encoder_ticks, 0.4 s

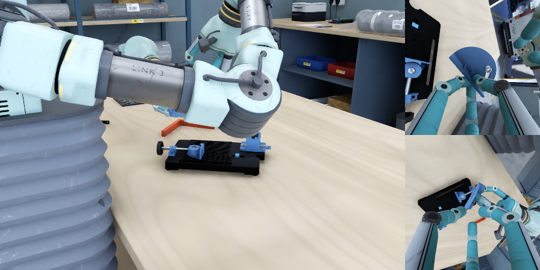R joints 71 22 -41 100 -136 139 107, 458 -47 250, -17 48 -86, -5 87 49, 25, tips 0 -21 147, 18 10 146, -18 10 146. L joints 54 46 -60 122 -103 54 -30, 425 17 163, 8 -87 -48, 19 -46 87, 1, tips 0 7 147, 4 -7 146, -7 -7 144. Torso joints 303. Base. Camera 47 -841 438, 43 84 -34, 89 -46 -1
2856,2301,1576,3181,506,3626,3261,25,0,-21,147,18,10,146,-18,10,146,2659,2570,1371,3439,873,2667,1709,1,0,7,147,4,-7,146,-7,-7,144,303,0,0,2048

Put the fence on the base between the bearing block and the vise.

2864,2326,1561,3195,523,3616,3196,25,0,-21,147,18,10,146,-17,10,146,2693,2558,1352,3433,837,2705,1761,29,-1,-23,124,-14,20,125,18,10,122,303,0,0,2048
